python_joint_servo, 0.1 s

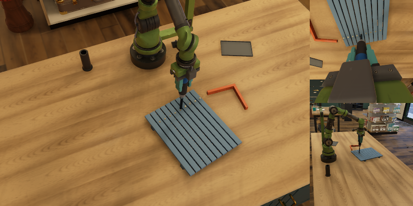R joints -4 6 -3 110 -21 75 -31, 354 3 192, 1 0 -100, 18 -98 1, 32. Camera 1026 -385 1171, -53 22 -82, 38 92 -1
arm.servo_j([-0.066, 0.108, -0.057, 1.917, -0.364, 1.303, -0.537])
arm.gripper.move(0.032)

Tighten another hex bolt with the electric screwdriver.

arm.servo_j([-0.085, 0.103, -0.043, 1.892, -0.380, 1.341, -0.517])
arm.gripper.move(0.000)
